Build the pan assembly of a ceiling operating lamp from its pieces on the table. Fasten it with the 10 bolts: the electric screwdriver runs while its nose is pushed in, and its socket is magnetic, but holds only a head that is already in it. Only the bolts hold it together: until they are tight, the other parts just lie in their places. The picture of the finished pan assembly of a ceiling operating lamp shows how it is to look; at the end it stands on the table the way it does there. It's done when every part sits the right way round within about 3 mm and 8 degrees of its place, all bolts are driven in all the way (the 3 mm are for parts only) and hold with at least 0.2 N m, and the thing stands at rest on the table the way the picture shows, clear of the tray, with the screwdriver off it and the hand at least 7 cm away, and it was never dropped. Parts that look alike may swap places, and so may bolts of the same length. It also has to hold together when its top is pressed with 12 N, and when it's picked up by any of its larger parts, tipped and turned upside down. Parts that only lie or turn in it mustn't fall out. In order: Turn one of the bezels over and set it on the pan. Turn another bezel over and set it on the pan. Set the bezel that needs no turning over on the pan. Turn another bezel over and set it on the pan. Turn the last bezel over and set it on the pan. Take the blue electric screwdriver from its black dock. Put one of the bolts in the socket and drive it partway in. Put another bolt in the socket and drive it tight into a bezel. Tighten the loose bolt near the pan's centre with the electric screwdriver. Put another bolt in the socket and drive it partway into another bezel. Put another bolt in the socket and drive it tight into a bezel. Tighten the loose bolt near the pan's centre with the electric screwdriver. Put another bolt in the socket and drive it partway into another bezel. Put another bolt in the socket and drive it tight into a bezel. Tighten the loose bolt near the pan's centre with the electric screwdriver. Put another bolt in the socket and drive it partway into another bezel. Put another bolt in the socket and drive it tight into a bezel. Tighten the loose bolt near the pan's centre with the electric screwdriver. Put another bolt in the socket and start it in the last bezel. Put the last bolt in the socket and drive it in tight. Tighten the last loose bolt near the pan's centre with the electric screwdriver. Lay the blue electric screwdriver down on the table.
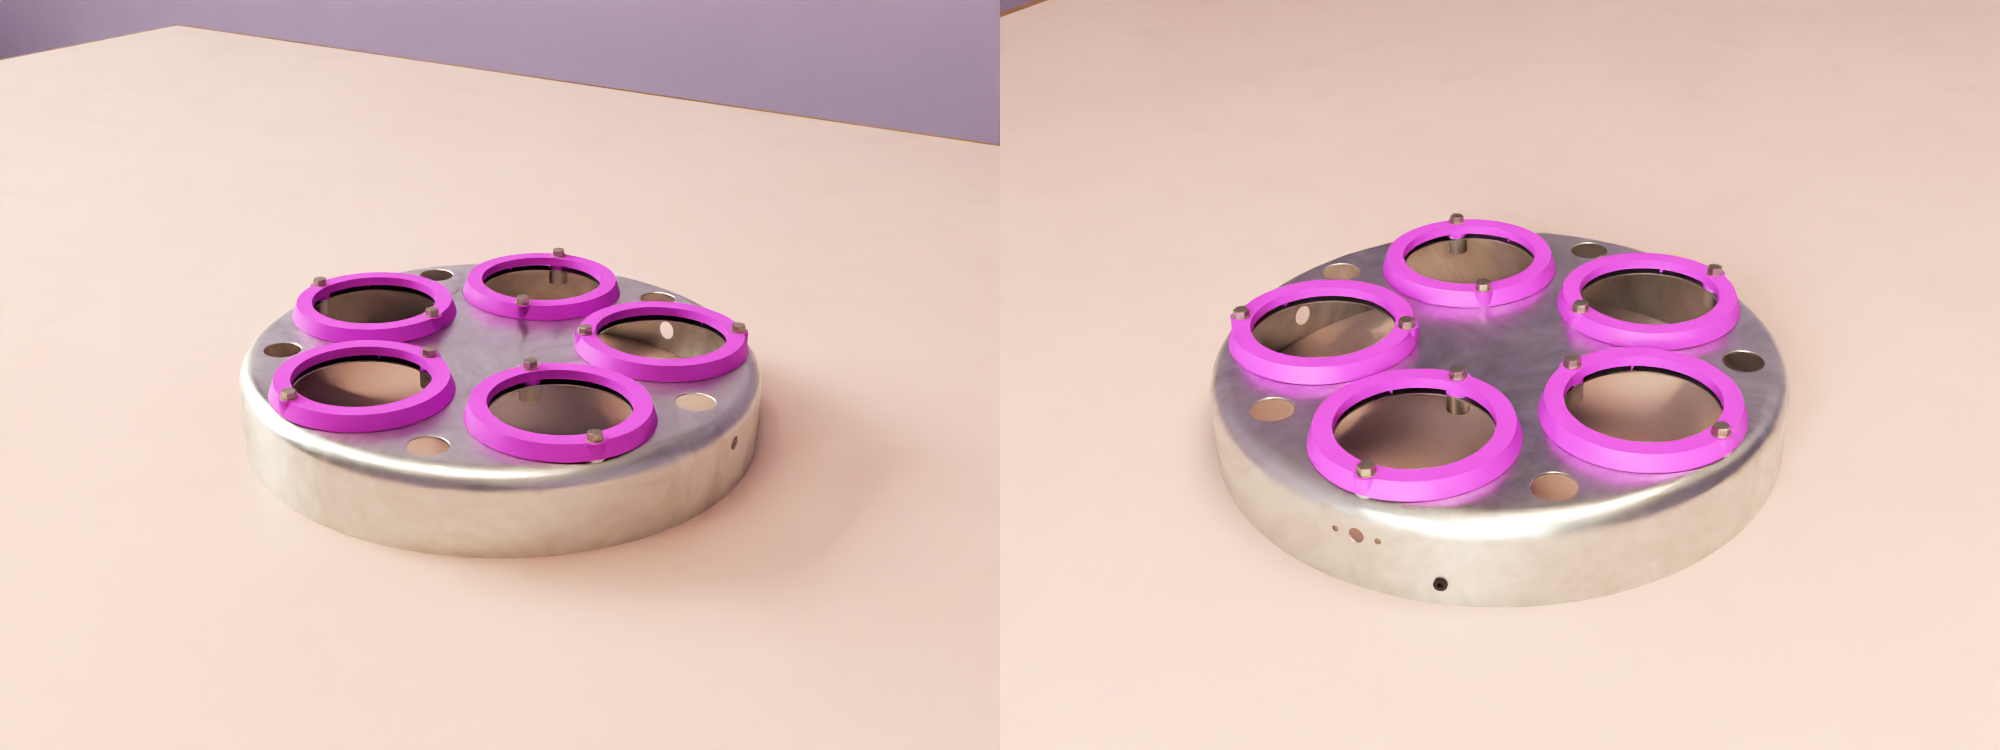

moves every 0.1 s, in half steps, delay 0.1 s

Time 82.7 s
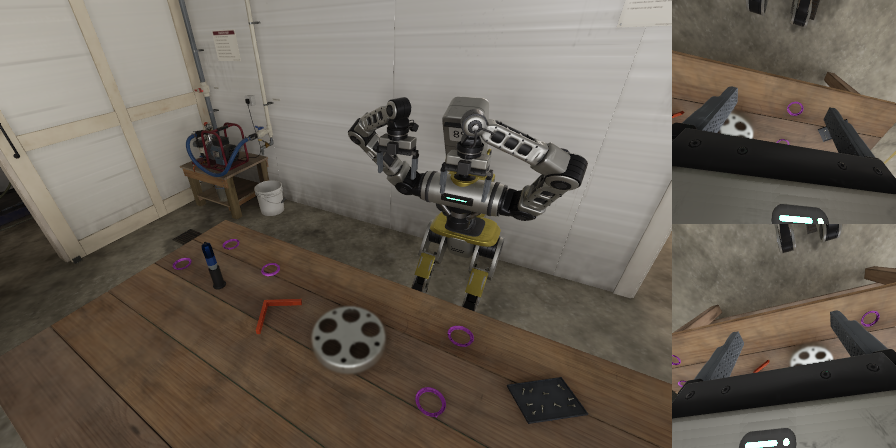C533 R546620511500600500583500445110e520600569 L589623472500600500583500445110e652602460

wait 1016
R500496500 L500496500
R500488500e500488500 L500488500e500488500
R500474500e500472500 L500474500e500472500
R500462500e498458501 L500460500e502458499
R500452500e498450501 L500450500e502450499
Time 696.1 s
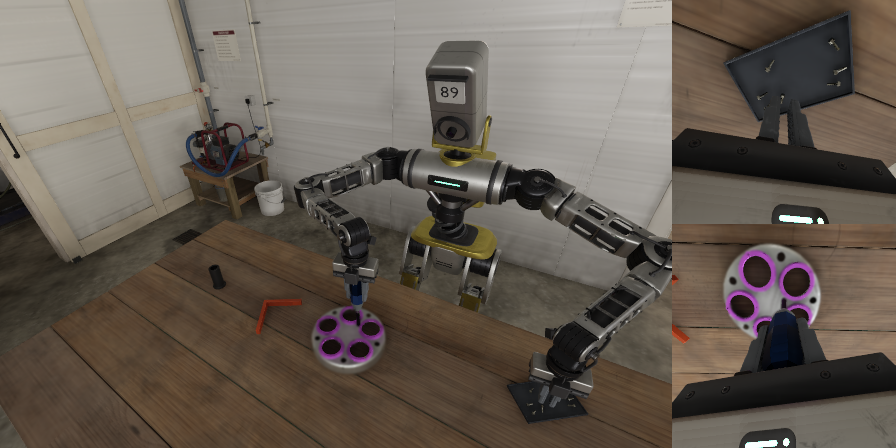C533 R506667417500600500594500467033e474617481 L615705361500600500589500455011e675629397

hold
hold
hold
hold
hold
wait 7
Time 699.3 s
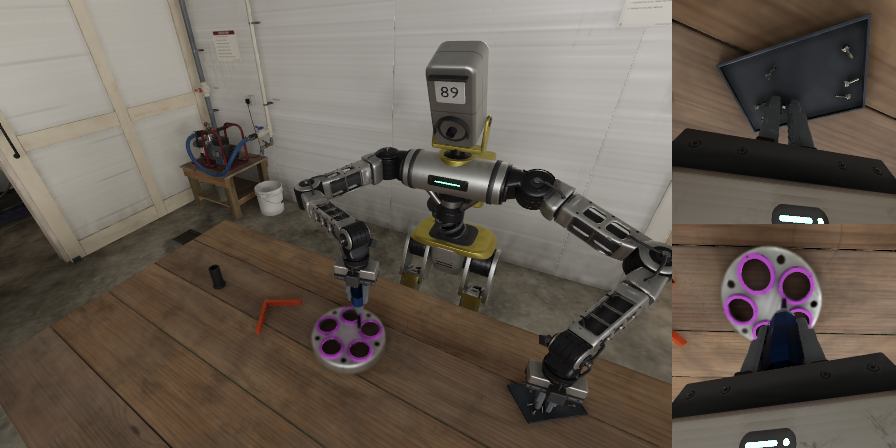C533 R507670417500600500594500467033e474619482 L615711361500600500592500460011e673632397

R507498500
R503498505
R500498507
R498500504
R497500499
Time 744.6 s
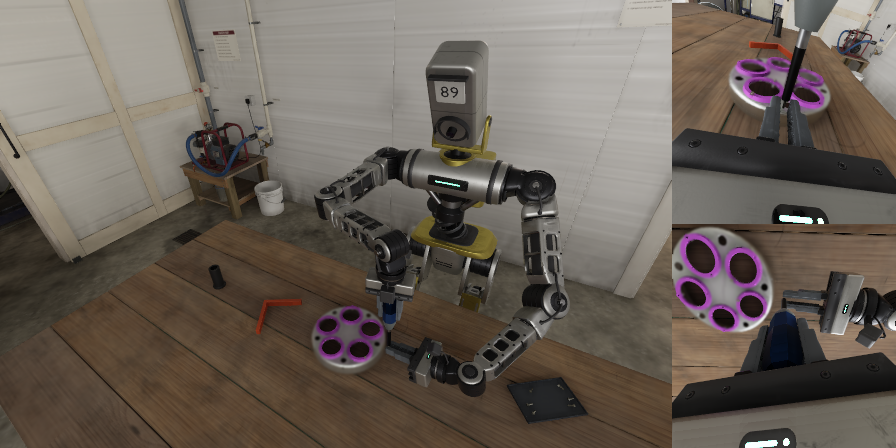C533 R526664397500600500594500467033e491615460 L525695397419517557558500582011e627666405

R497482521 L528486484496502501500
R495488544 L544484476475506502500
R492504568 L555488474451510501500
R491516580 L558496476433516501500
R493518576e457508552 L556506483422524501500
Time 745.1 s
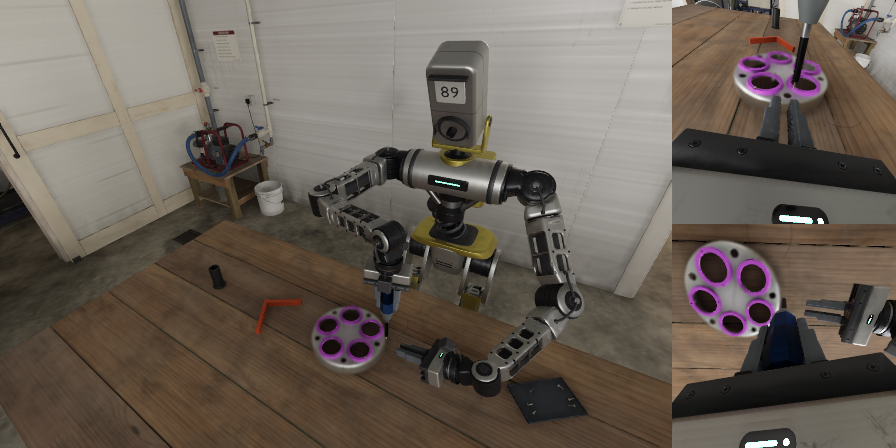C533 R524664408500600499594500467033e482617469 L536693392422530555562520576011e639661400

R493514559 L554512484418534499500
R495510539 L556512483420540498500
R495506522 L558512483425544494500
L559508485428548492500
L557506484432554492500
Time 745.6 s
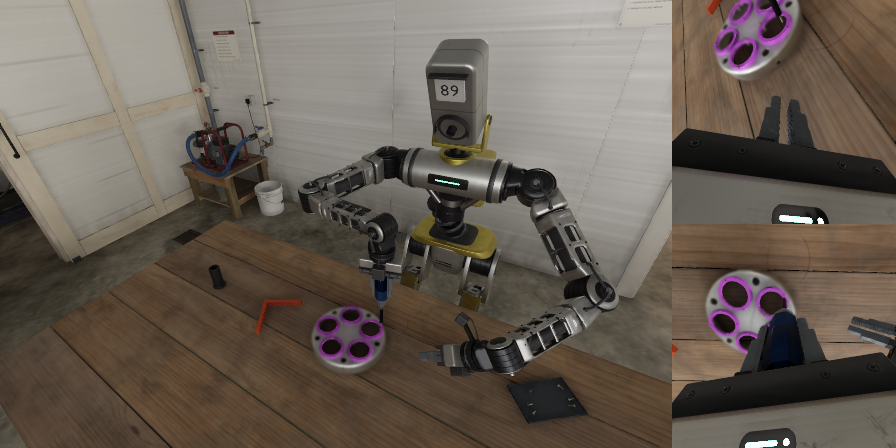C533 R523667420500600500594500467033e478618476 L551696388441568543580557520011e649651395

L557508484436560490500
L556506483441566491500
L556504483446570490500e515468483
L556504483451572491500
L554502484456576491500
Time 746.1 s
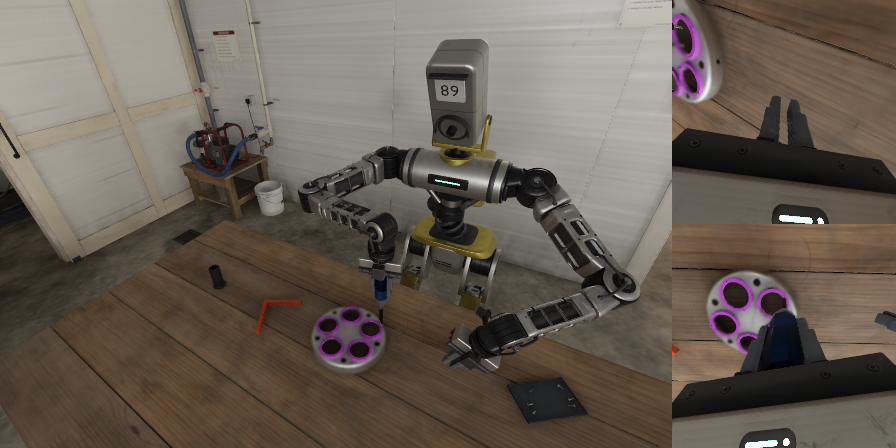C533 R523667420500600500594500467033e478618475 L566697383467591524571541443011e653643391

L552500485461580492500
L552500485466582491500
L551502486473582491500
L549502487477584494500
L546500489481588496500
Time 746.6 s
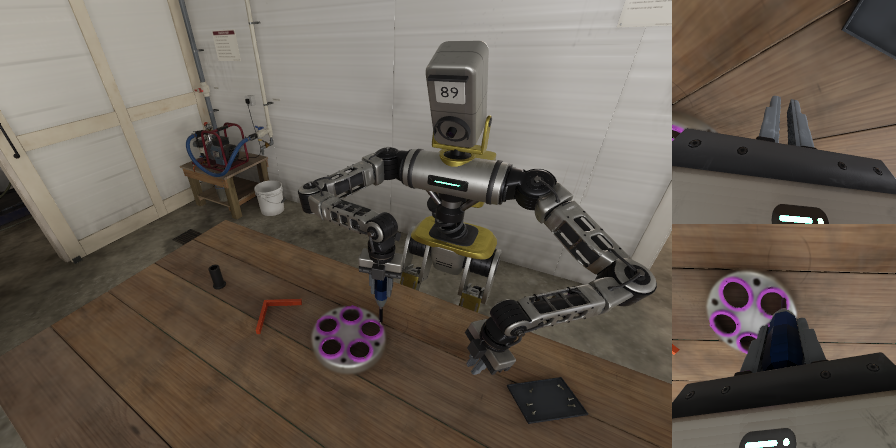C533 R523667419500600500594500467033e478618475 L579697379486599510512512401011e658638391

L546500489483588497500
L543500489486588497500
L543500489490588499500
L543500489493588500500e528476506
L541498490493590500500
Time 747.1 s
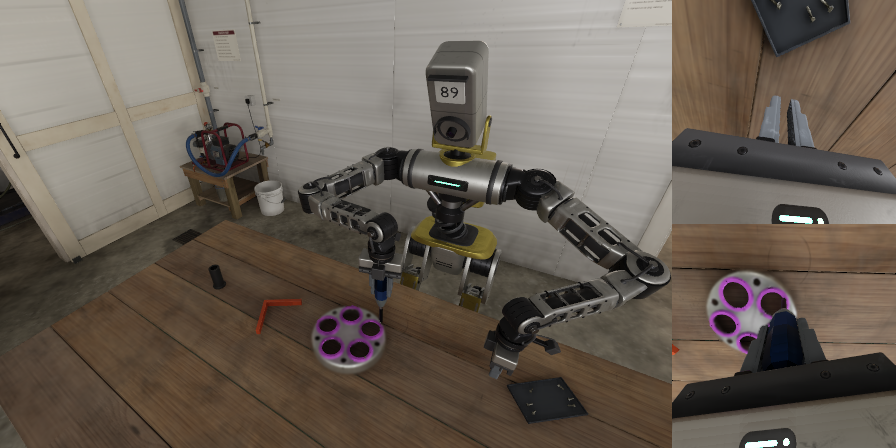C533 R523667419500600500594500467033e478618475 L591698376494600505436500423011e665633392

L539498491493590500500
L541500490493590500500
L540500488493590500500
L540500488494590499500
L539500491496588498500
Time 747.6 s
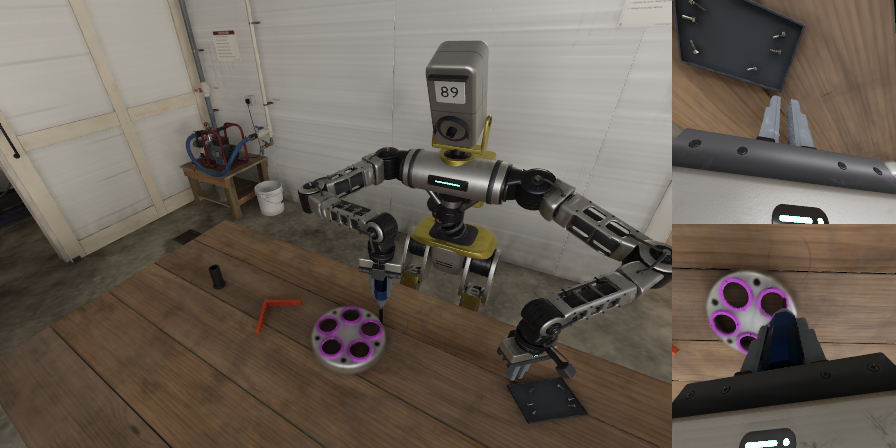C533 R523667419500600500594500467033e478618475 L602697373497600502400497496011e672628395

L539500491496588498500
L538512492496580498500
L532526491496568498500
L520534494499544498500
L511534498499520498500
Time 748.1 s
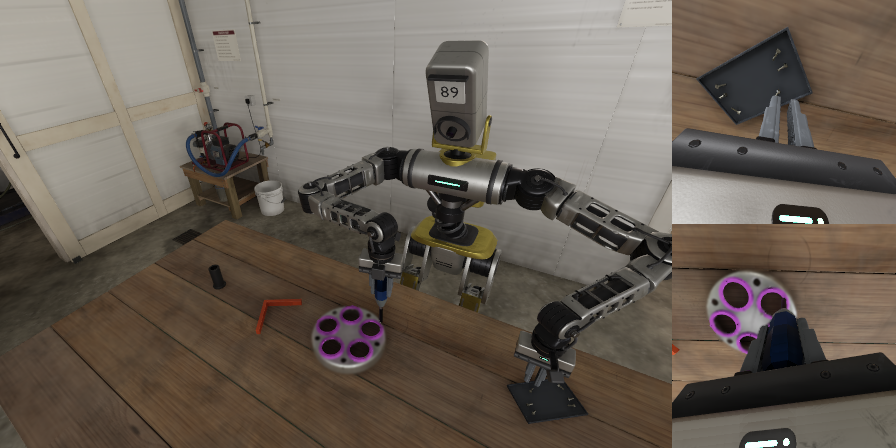C533 R523667419500600500594500467033e478618475 L611701370500600500421500562011e676627397

L503524501
hold
hold
hold
hold
hold
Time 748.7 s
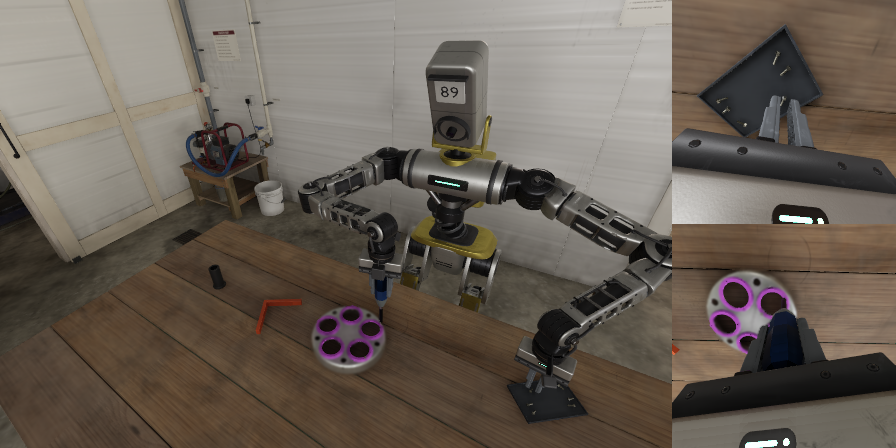C533 R523667419500600500594500467033e478618475 L612705370500600499424500565011e676628397

hold
hold
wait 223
R501502502 L502508499
R504508502 L503522501501498502500
R504512502 L501526502
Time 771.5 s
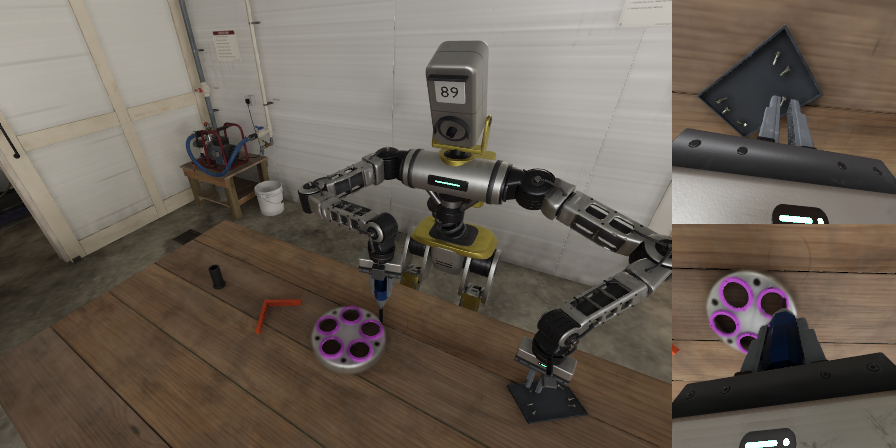C533 R523668420500600500594500467033e478619475 L612706370500600500424500565011e675629397

R503510501 L500520500
R500506500 L500514500
R500504500 L500510500
L500506500
R501500497 L501504502
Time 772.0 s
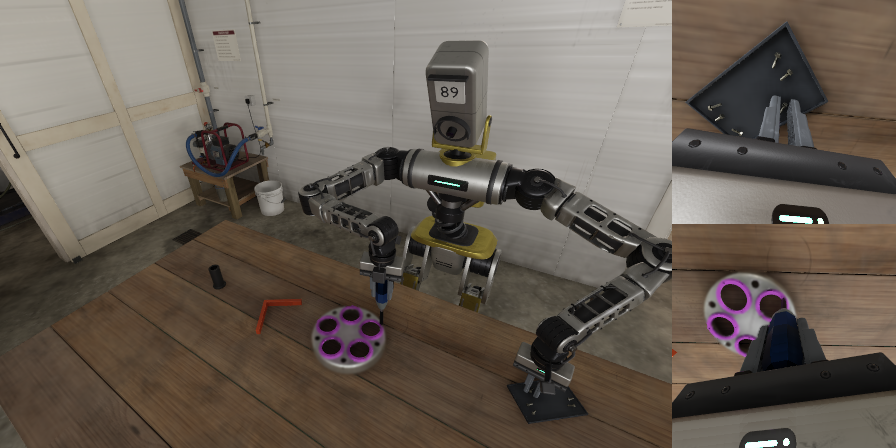C533 R523670420500600500594500467033e478620475 L612711371500600500423500564011e675630397

R503498498 L501504502
R504498502 L500504500
R501498504
R498498504
R496498501
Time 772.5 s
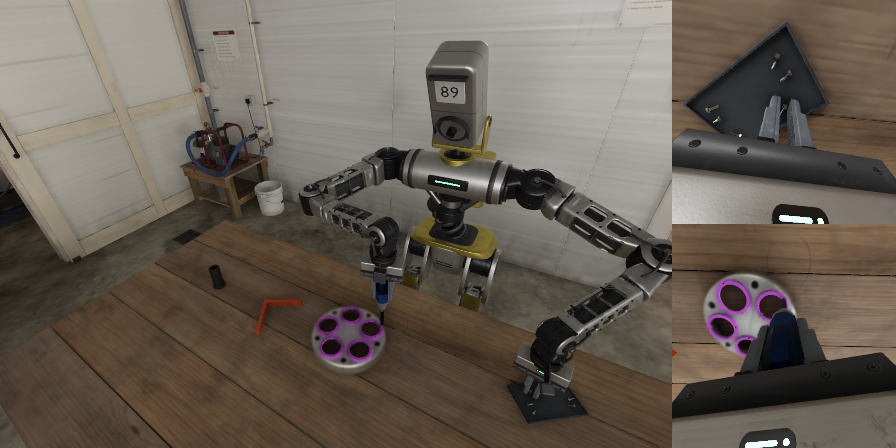C533 R524670420499600500594500467033e478620476 L612712371499600500423500564011e675630397

R494498499
R497498495
R500498493
R504498495
R506498498
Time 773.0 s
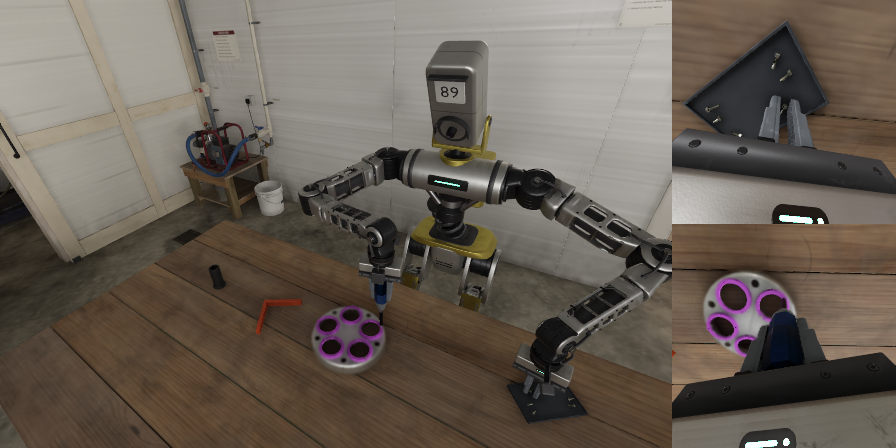C533 R523670419500600500594500467033e478620475 L612712371499600500423500564011e675630397

R507498503
R503498505
R501498504
R497500502
hold
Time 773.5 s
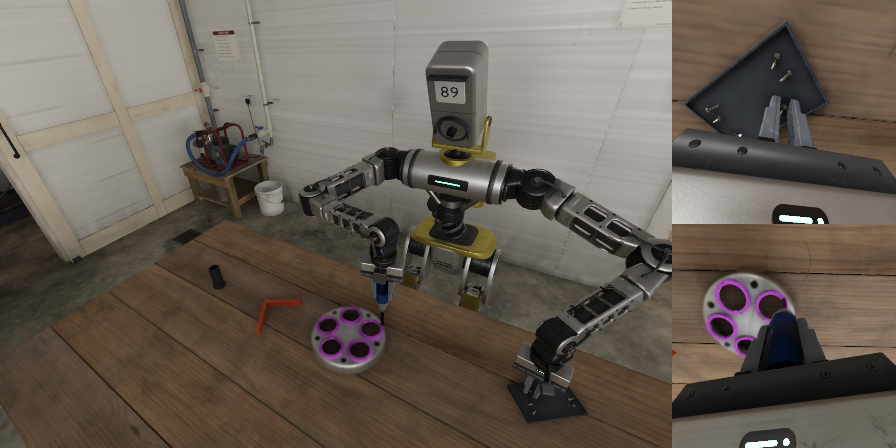C533 R524671420499600500594500467033e478620475 L612712371499600500423500564011e675630397

hold
R499498498
hold
R500498500
hold
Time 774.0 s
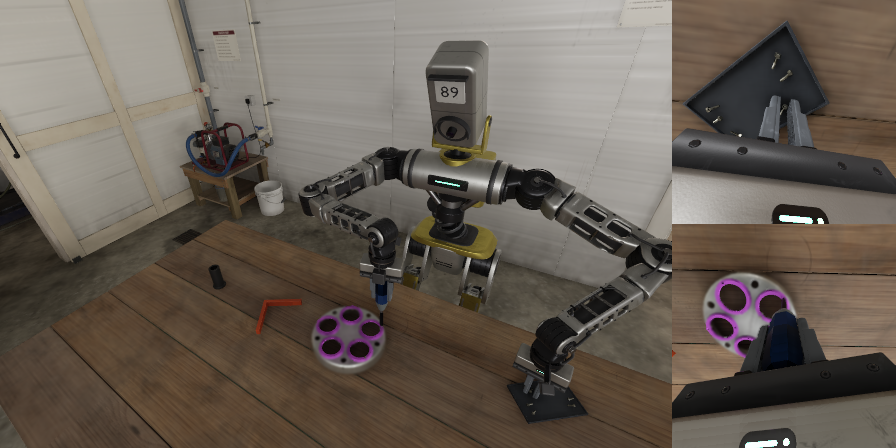C533 R523671420500600500594500467033e478620475 L612712371499600500423500564011e675630397

hold
hold
hold
hold
hold
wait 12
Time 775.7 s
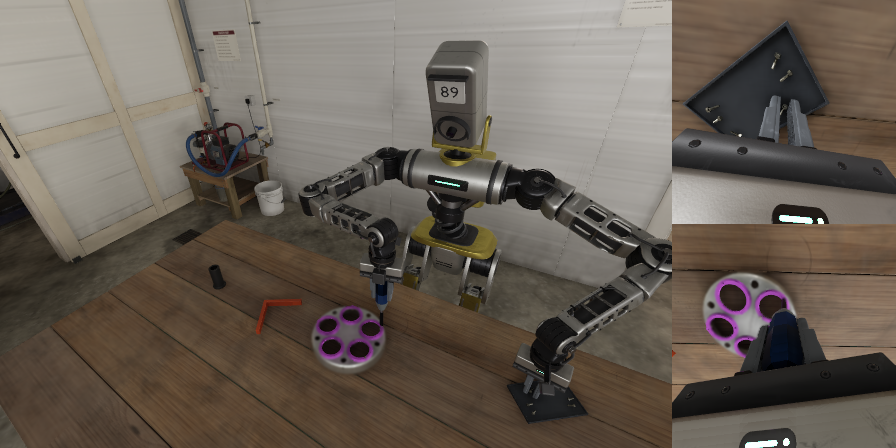C533 R523671420500600500594500467033e478620475 L612712371499600500423500564011e675630397

hold
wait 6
L500500500500500500497
hold
L500502500500500500497
hold
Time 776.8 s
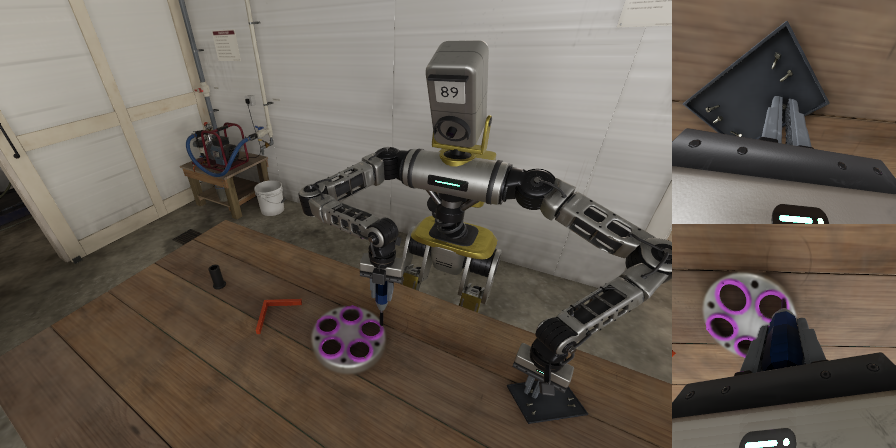C533 R523671420500600500594500467033e478620475 L612712371499600500423500564006e674630397

hold
hold
hold
hold
hold
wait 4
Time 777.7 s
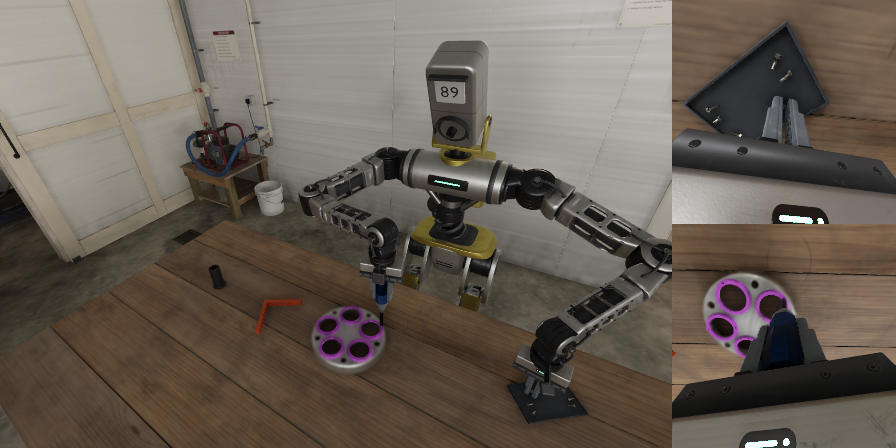C533 R523671420500600500594500467033e478620475 L612712371500600500423500564006e674630397

hold
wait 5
L501492497
R499498503 L503480491
R499498506 L505484485
R501500504 L507498481499498498500
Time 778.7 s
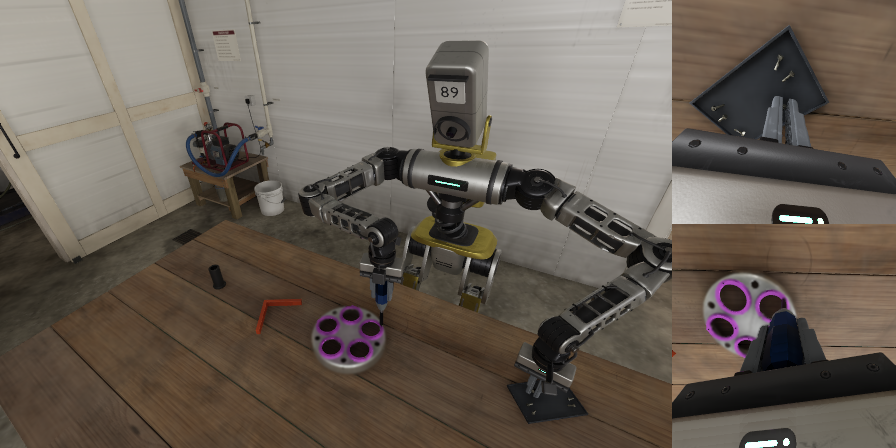C533 R523671420500600500594500467033e478620476 L613709369499600500423500564006e675629397

R501502502 L506510487e494498494
R501502502 L501516494500500500500
R501502502 L500512500
R498502501 L499506503500500500505
R500502500
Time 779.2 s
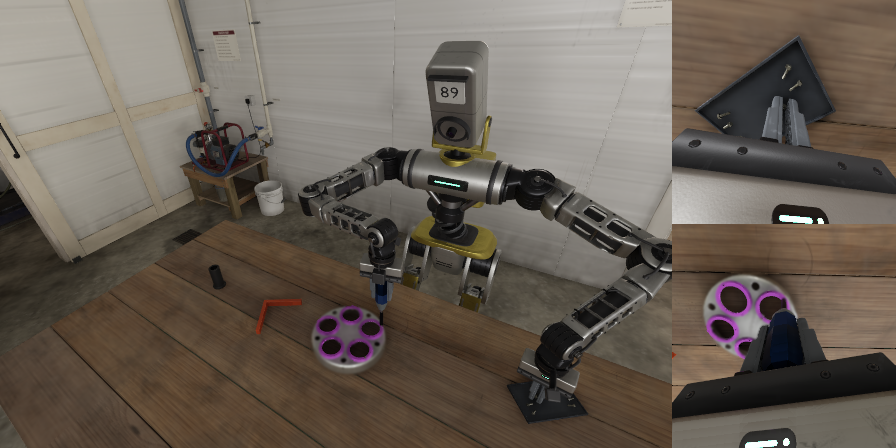C533 R523672421500600500594500467033e477621476 L613712367500600500423500564011e674630396

R500502500
L503500505
L508498509
L510498512
L509500511
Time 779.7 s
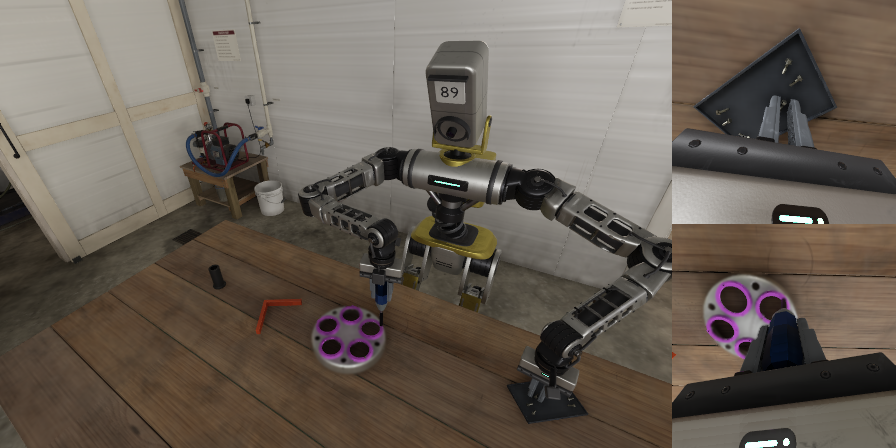C533 R523672421500600500594500467033e477621476 L615711369500600500423500564011e675629397

L504502507
L501504502
hold
hold
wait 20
L500502500500500500489
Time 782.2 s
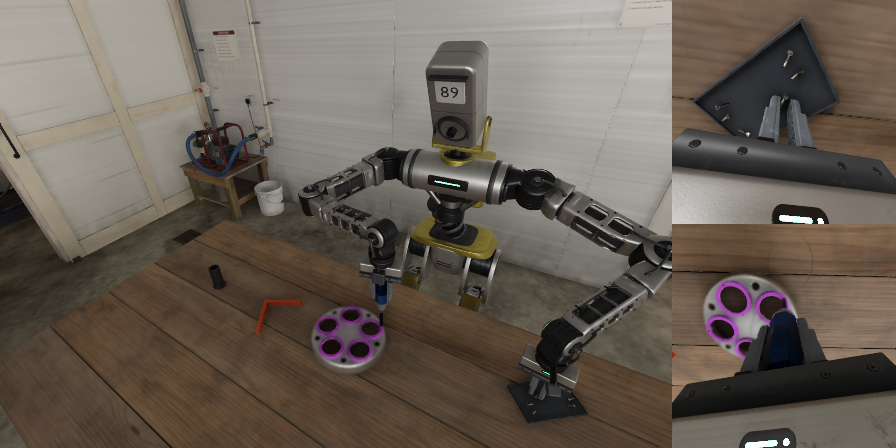C533 R523672421500600500594500467033e477621476 L615712370500600500423500564011e676629398

hold
hold
L500504500
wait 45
L500492500
L500470500500498500500
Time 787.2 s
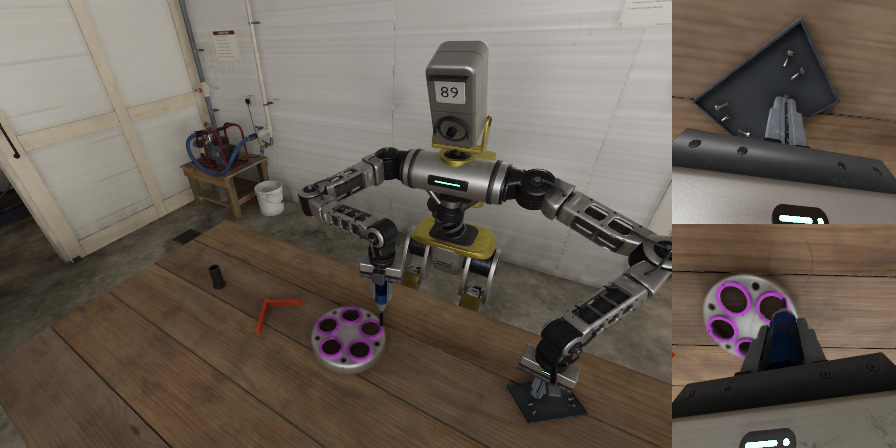C533 R523672421500600500594500467033e477621476 L615712370500600500423500564002e676629398

L489452502502484503500
R502502499 L473444510507462507500
L459456517511442510500
R503502501 L450478518515428512500
R501500502e497494502 L446494519519422511500
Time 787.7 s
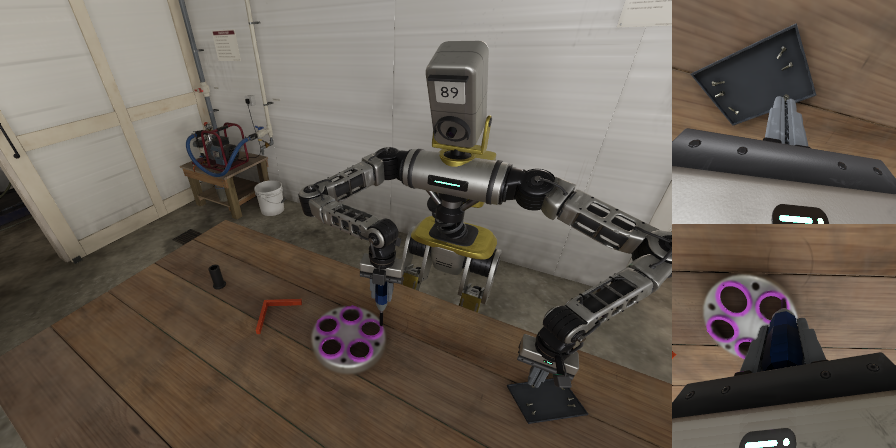C533 R523672420499600500594501467033e478621476 L609700372494600504407493536002e676627397

L446500519521422510500e481512489
R498502501 L446498519522422507500
L446494519525422505500
L445496522529422505500
R500504500 L447496521529422505500
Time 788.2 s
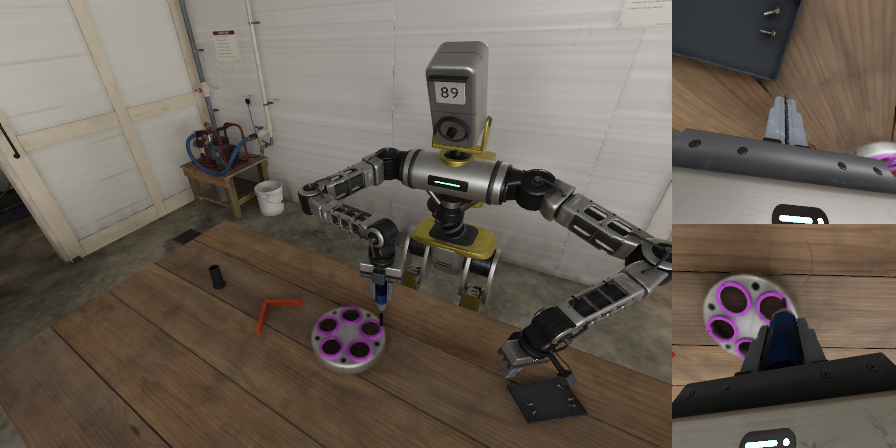C533 R523672421500600499594500467033e477620476 L594699378479597515408486463002e671631395

R502506499 L447496521532424501500
R502508499 L446496519535424499500
L446496519537426497500
R500506500 L447496521538428496500e480512494
R500506500 L446496519540428495500
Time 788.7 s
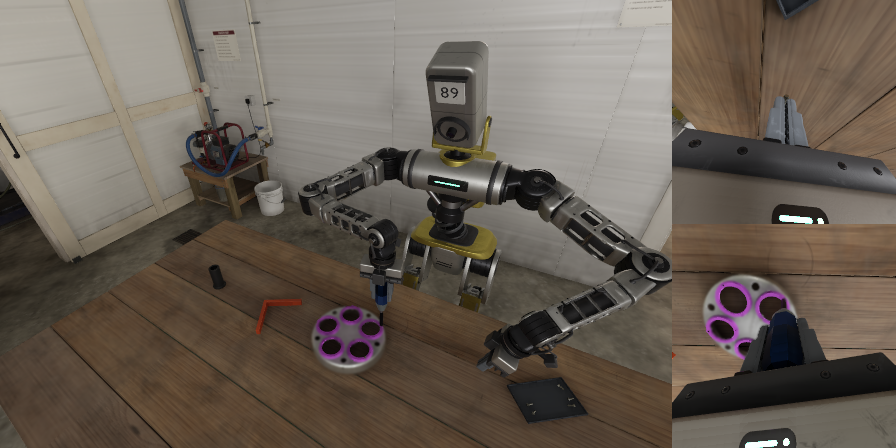C533 R523673420499600500594500467033e477620476 L580698383465590525454507411002e665635393

L444496517544428495500
L446496519548432493500
R500506500 L446494519547434491500
L446494519547434488500
R499506498 L446494519552436488500e472514494
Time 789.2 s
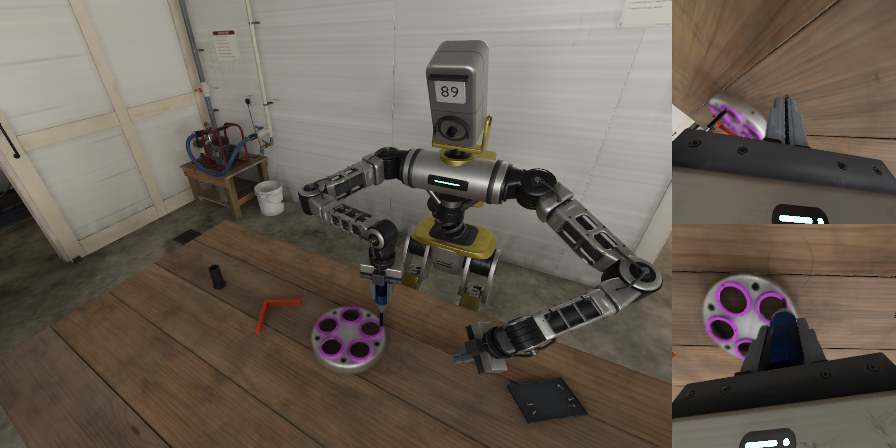C533 R523673421499600500594500467033e477620476 L565697388452581535516547413002e658640392

L444494520553438487500
R502506499 L444494520555440485500
L446492519557442484500
L447492518558444483500
R500506500 L447494518562446481500
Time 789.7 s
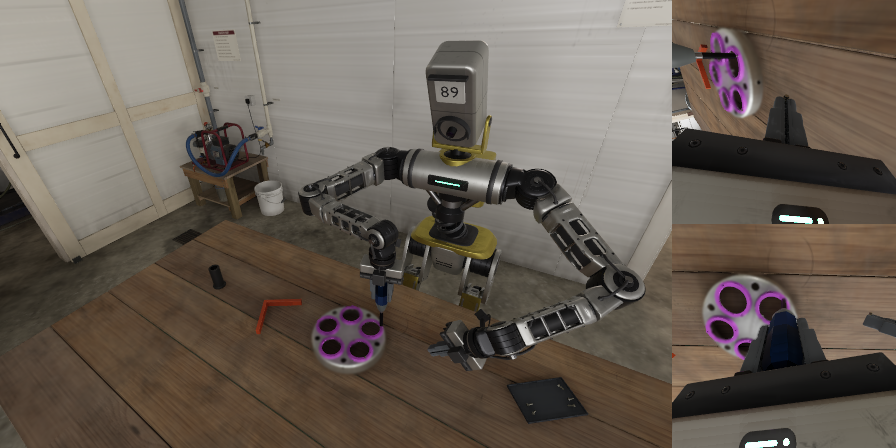C533 R523673420499600500594501467033e478620476 L551695394440568542560573467002e650645391

L447494518563448480500
L447494518562452478500e466512499
R500506500 L446494516562454478500
L446494516567456478500
L447494518568458477500
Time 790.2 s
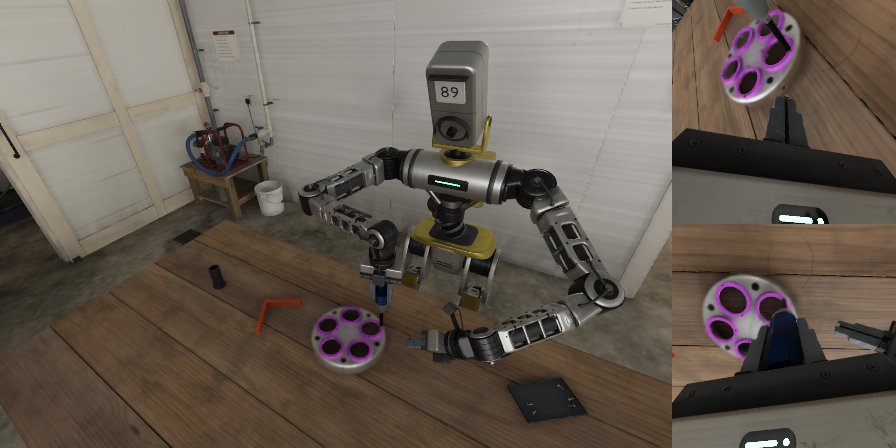C533 R523673421499600500594500467033e477620476 L536693399432554549573557539002e641649392

L450494518566462476500
L452494517564466477500
L454502518556472480500e466512506
L459514517541480485500
L464526519522490490500
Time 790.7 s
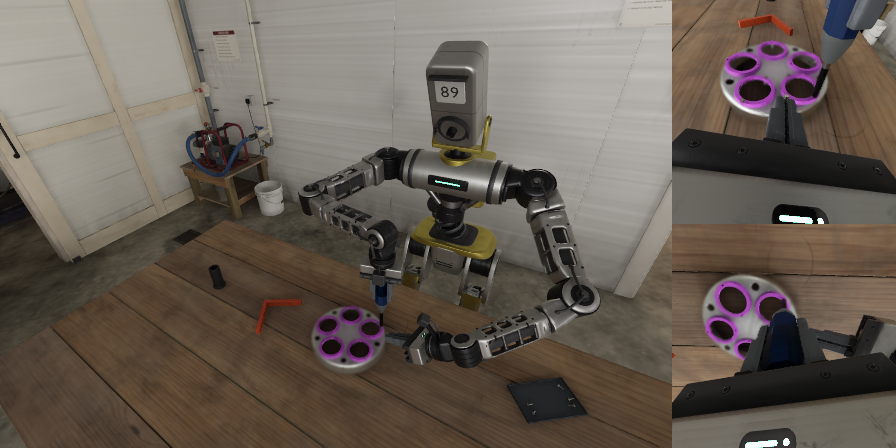C533 R523673421499600500594500467033e477620476 L523693404425539554561507579002e631654394

L470534520509496496500
L478534514
L490528507
L496520501
L499518498
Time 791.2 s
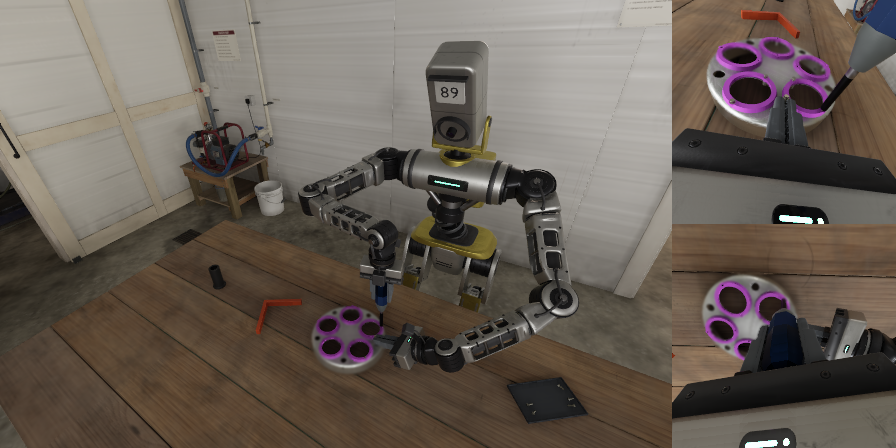C533 R523673421499600500594500467033e477620476 L518701407424537554558500581002e625658397

L500514500
hold
hold
hold
hold
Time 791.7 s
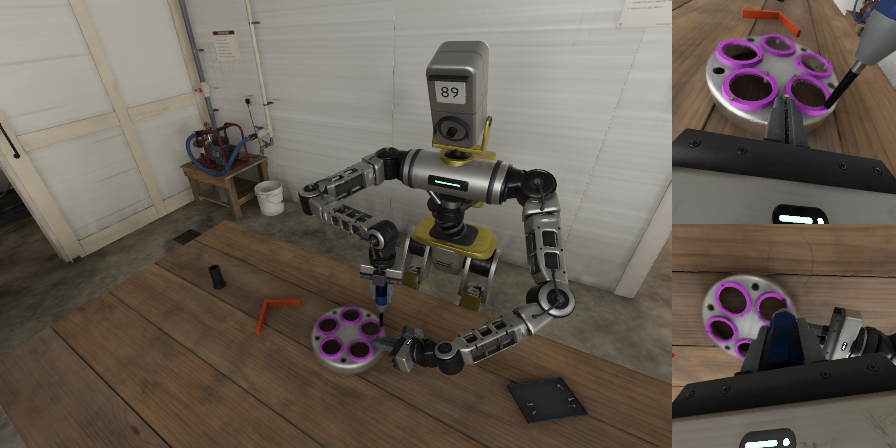C533 R523673421499600500594501467033e477620476 L517701407424536554558500581002e624659398

hold
hold
hold
hold
hold
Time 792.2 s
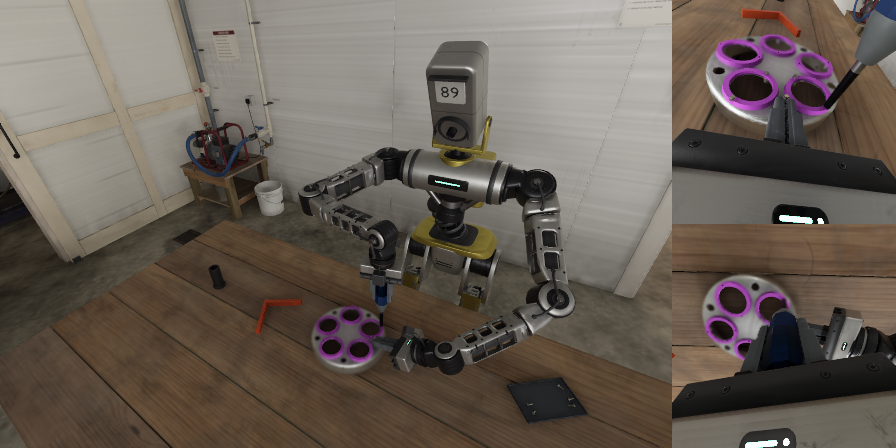C533 R523673421499600500594500467033e477620476 L517701407424536554558500581002e624659398

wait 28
R500506500
hold
R500508500
hold
hold
hold
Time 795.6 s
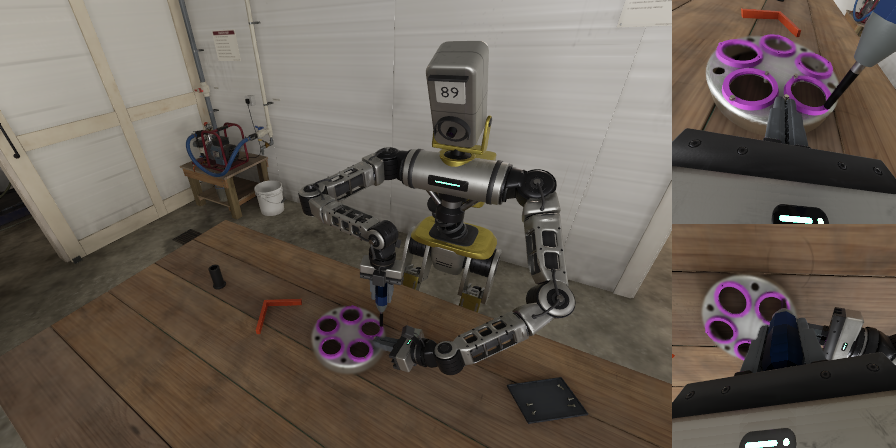C533 R523674421499600499594500467033e477621476 L517701407424536554558500581002e624659398

hold
R500508500
hold
hold
hold
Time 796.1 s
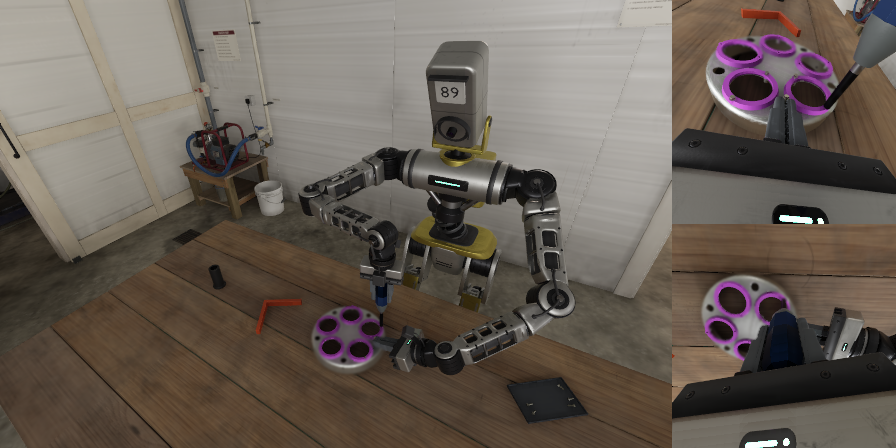C533 R523674421499600499594500467033e477621476 L517701407424536554558500581002e624659398

hold
hold
hold
hold
hold
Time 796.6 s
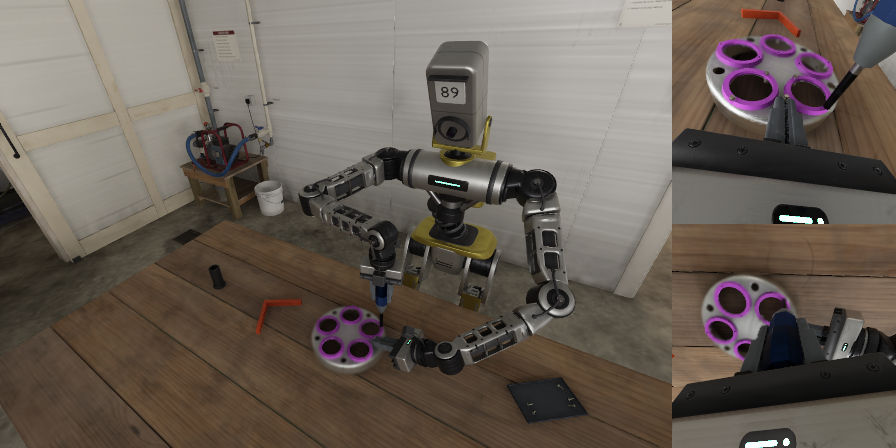C533 R523674421499600499594500467033e477621476 L517701407424536554558500581002e624659398

hold
hold
hold
hold
hold
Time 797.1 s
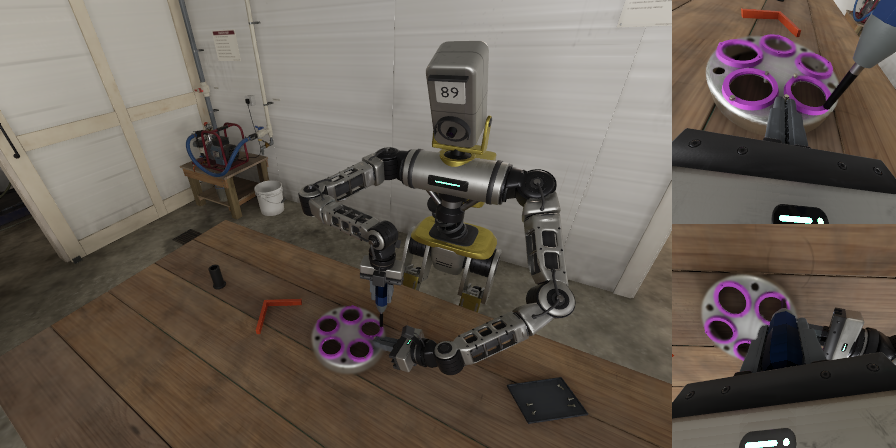C533 R523674421499600499595500467034e477621476 L517701407424536554558500581002e624659398

hold
hold
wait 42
R500500500
R500494500
R500488500
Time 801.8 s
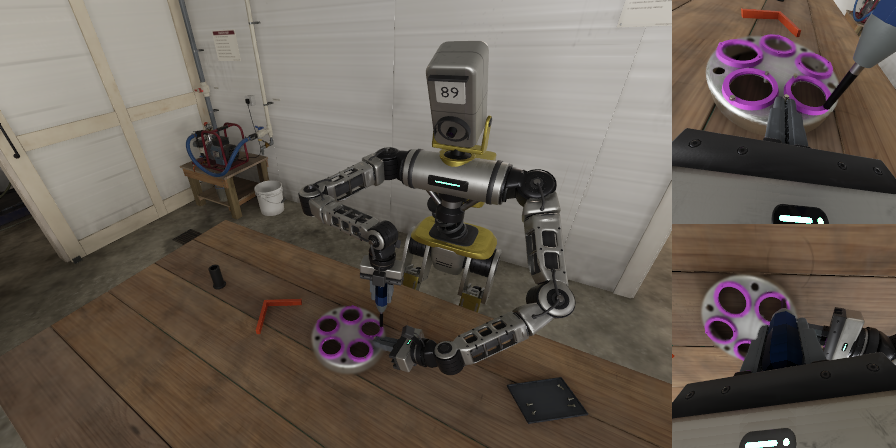C533 R523673421499600499594500467034e477620476 L517701407424536554558500581002e624659398

R500482500
R494474499
R488474496
R470480494
R456486491
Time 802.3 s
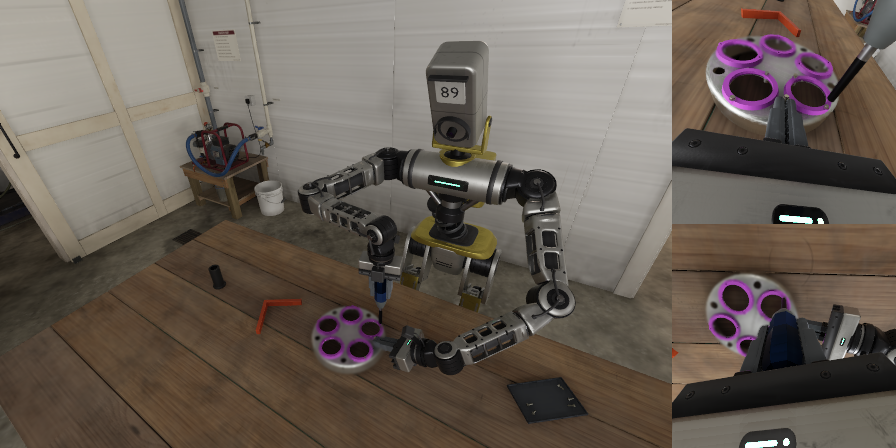C533 R522669420500600500595500467034e476618477 L517701407424536554558500581002e624659398

R450492490
R453494490
R454494492
R460494493
R475496495
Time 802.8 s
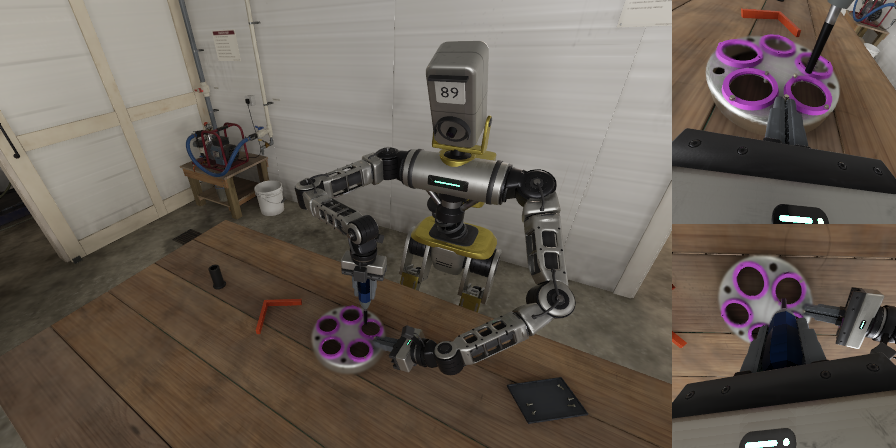C533 R509667418500600500594500467034e474617481 L517701407424536554558500581002e624659398

hold
hold
hold
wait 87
R500504500
R499510503
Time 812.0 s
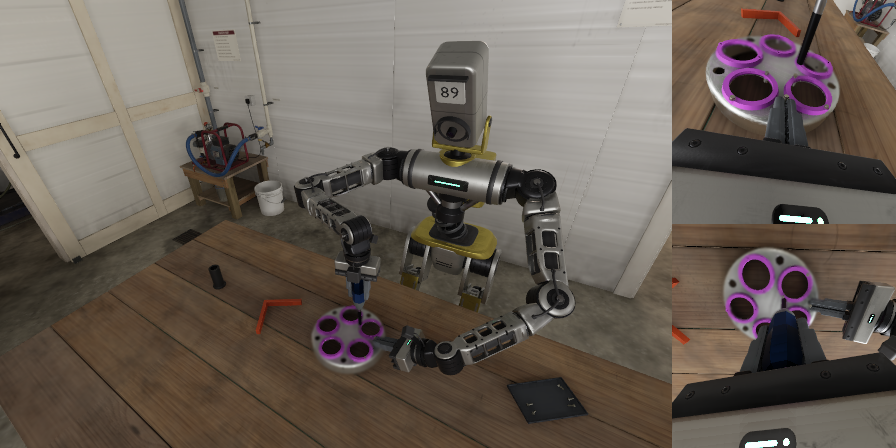C533 R507667418500600500594500467034e474617481 L517701407424536554558500581002e624659398

R499516503
R498516501
R497514499
R497510499
R500508500
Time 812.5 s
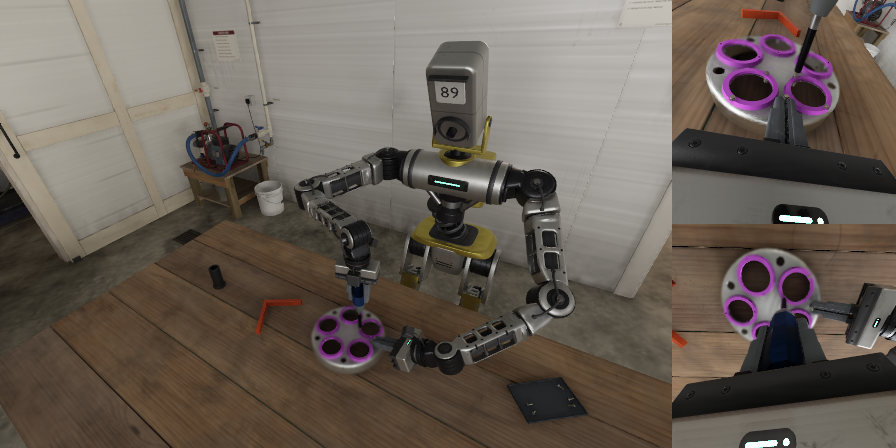C533 R507671418500600500594500467034e474619482 L517701407424536554558500581002e624659398

R500506500
R499506498
R499508498
R499510498
R501510497
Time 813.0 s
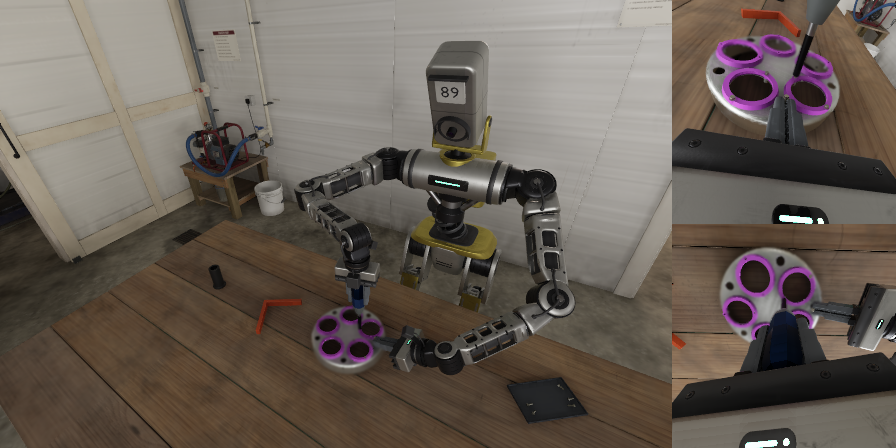C533 R507672418500600500594500467034e474620482 L517701407424536554558500581002e624659398

hold
R500508500
hold
hold
hold
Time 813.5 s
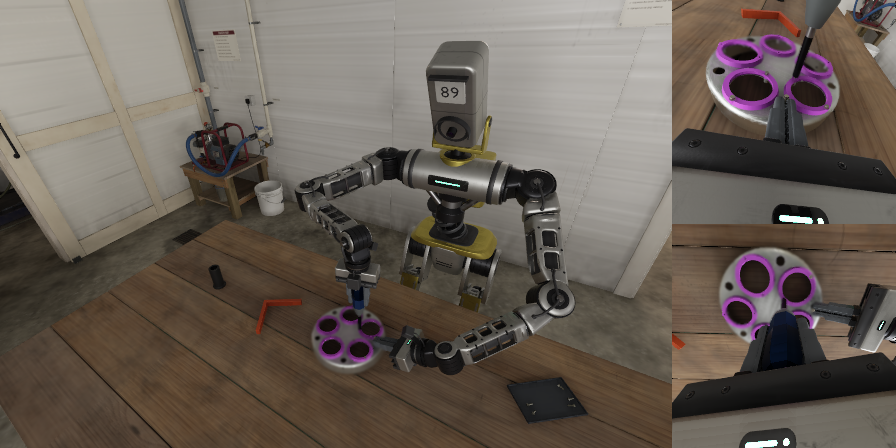C533 R507673418499600500594500467034e474620482 L517701407424536554558500581002e624659398

R499508498
hold
R499508498
hold
hold
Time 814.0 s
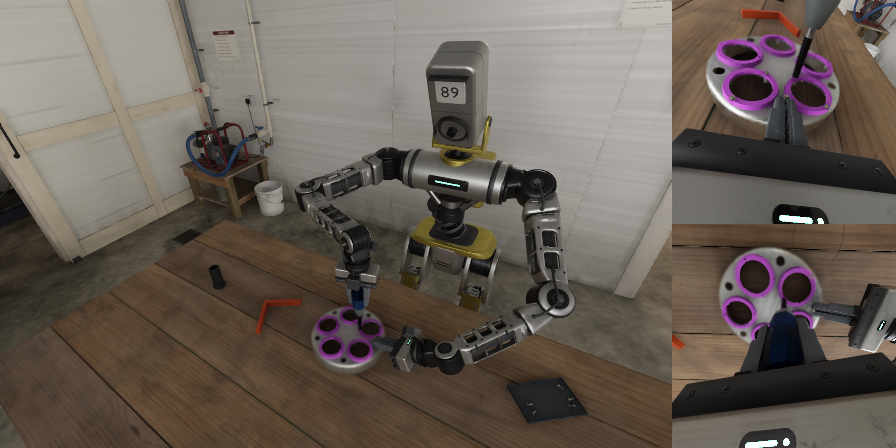C533 R507673418500600500594500467034e474620482 L517701407424536554558500581002e624659398

R500508500
hold
hold
R500508500
hold
